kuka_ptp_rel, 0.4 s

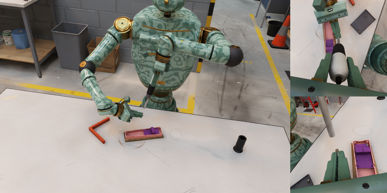R joints 60 34 -68 79 149 -92 -65, 435 -71 860, -44 76 -48, 86 51 1, 2. L joints 108 19 -84 115 124 -99 39, 402 -16 1055, 13 -22 -97, -99 -5 -12, 30. Torso joints 296. Base. Camera 1409 75 1739, -79 -10 -61, -16 99 5

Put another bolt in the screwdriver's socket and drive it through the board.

R: GRIP(0.0)
L: PTP_REL {A1 -2.69, A2 -0.63, A3 -1.32, A4 -0.18, A5 -3.85, A6 1.26, A7 -0.36}
L: GRIP(0.0)
